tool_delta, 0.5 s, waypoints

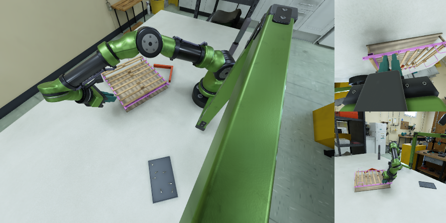R -269 445 316, 29 83 48, -73 -13 67, 11. Camera 528, 0 88 47, 100 0 0

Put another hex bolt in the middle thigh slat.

R526413458477515561500
